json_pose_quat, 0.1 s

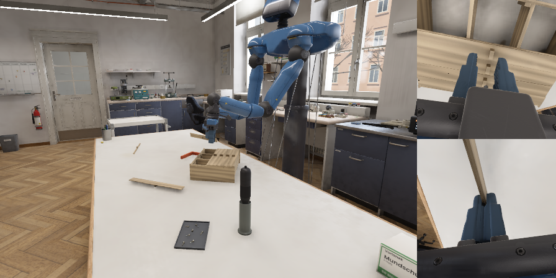R 415 -374 75, -5 -38 -92, 91 37 -21, 4. L 611 165 182, 7 0 -100, -57 -82 -4, 26. Base. Camera 1129 1381 501, -37 -90 -23, -92 38 -2
{"right": {"position": [0.415, -0.374, 0.075], "rotation": [0.085, 0.531, 0.824, -0.179], "gripper": 0.004}, "left": {"position": [0.611, 0.165, 0.182], "rotation": [0.009, -0.954, 0.299, -0.034], "gripper": 0.026}, "base": [0.000, 0.000, 0.000]}

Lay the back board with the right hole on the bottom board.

{"right": {"position": [0.417, -0.367, 0.076], "rotation": [0.097, 0.527, 0.827, -0.171], "gripper": 0.000}, "left": {"position": [0.609, 0.158, 0.182], "rotation": [-0.002, -0.959, 0.284, -0.025]}}
